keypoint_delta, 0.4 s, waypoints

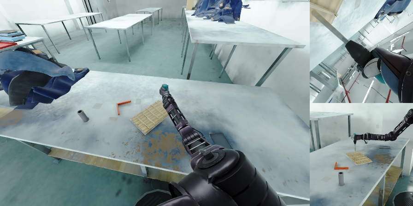R 95 493 658, 51 4 86, -86 7 50, 0, tips 14 38 101, 17 44 103, 4 39 101, -10 39 100, -23 52 92. Base. Head -34 44. Camera 693, 0 70 71, 100 0 0

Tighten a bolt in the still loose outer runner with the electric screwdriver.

R507499491500502501500502501t505520490i499480489m500500500r500500500l500499500 B500500500
